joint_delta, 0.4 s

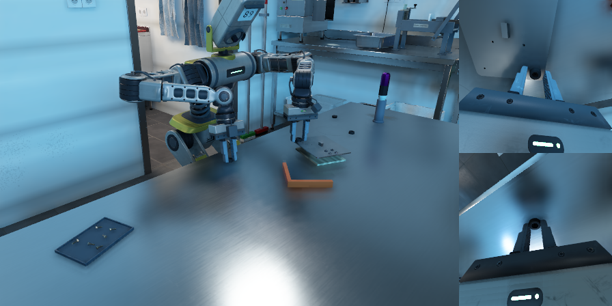R joints 122 80 -125 129 -99 79 -112, 364 -332 14, 20 -7 -98, 33 94 0, 22. L joints 98 -10 -96 53 -79 89 -154, 486 -96 48, 0 0 -100, -60 -80 0, 33. Torso joints 228. Base. Camera 1098 -1178 521, -60 69 -40, 76 66 0

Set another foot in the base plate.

R525471539481556534483494 L519523510527509515514511 B500500500
